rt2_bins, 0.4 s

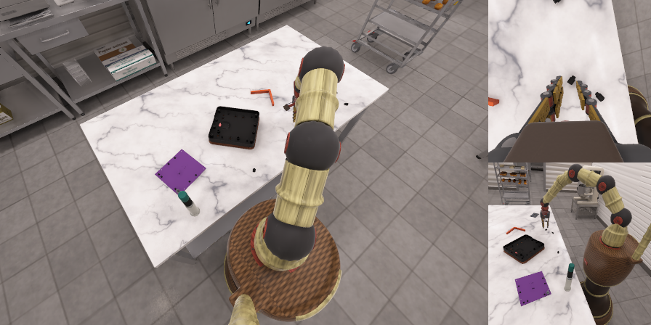R 443 -580 61, -5 -17 -98, -97 25 1, 30. Base. Camera 28 143 983, 38 -30 -88, -62 -78 0

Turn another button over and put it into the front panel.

0 129 130 128 128 128 69 197 128 128 128
